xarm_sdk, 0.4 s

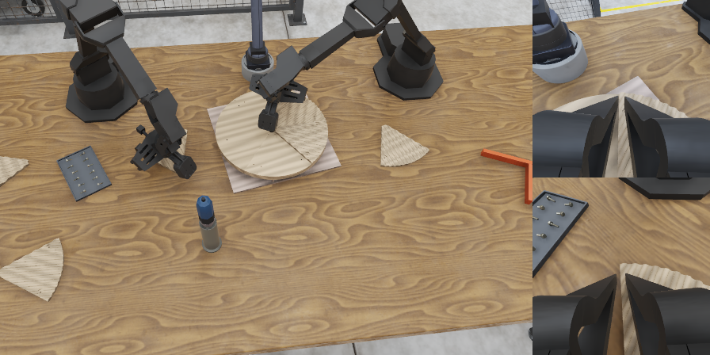R 298 -339 785, -39 -51 -77, -80 60 0, 9. L 154 62 838, -63 32 -71, 43 90 2, 6. Camera 1031 -111 1744, -54 8 -84, 11 99 2
right.set_servo_cartesian([297.7, -338.8, 784.5, -179.8, -39.9, -127.2])
right.set_gripper_position(118)
left.set_servo_cartesian([154.0, 61.9, 838.0, 178.3, -44.8, 155.6])
left.set_gripper_position(81)

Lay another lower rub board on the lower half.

right.set_servo_cartesian([298.6, -338.7, 778.6, -179.7, -39.8, -127.1])
